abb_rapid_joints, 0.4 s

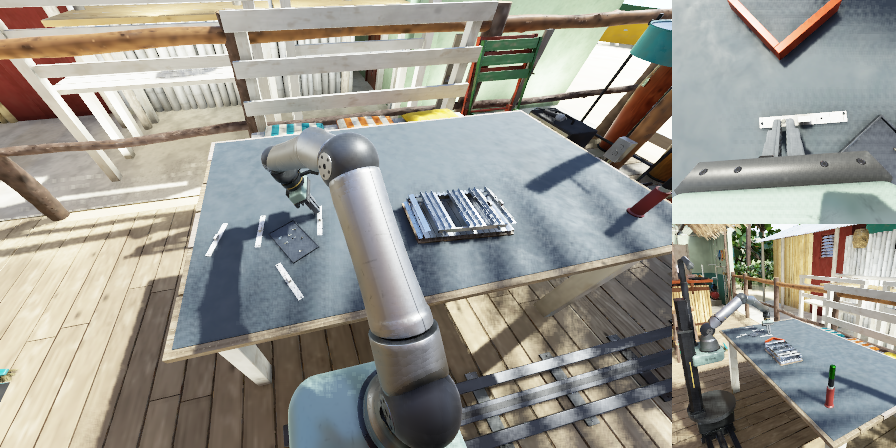R joints -6 50 19 75 -40 76 -45, 626 77 29, -8 -46 -89, -99 16 0, 6. Torso joints 380. Base. Camera 10 134 630, 66 -14 -74, -20 -98 0
MoveAbsJ [-5.6,49.7,18.6,75.3,-39.8,76.1,-44.9], vmax, fine, tool0;
g_MoveTo 6.1;
Set_torso [380.1];
Set_base [0.0,0.0,0.0];

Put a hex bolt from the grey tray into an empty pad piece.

MoveAbsJ [-5.8,50.4,18.4,75.5,-40.0,75.3,-44.5], vmax, fine, tool0;
g_MoveTo 4.0;
